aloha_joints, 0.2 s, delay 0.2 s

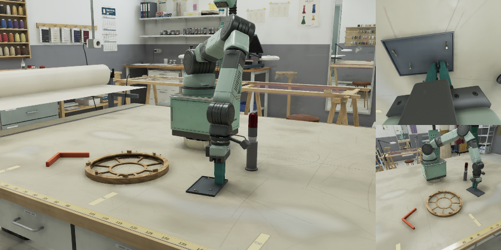R joints -56 65 -25 94 47 32 79, 401 286 19, 1 0 -100, -97 -24 -1, 11. Camera 1460 827 465, -83 -52 -22, -53 85 0
[-0.973, 1.138, -0.436, 1.634, 0.816, 0.554, 1.377, 0.12]

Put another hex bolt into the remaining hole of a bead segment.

[-0.970, 1.147, -0.431, 1.629, 0.819, 0.549, 1.376, 0.00]
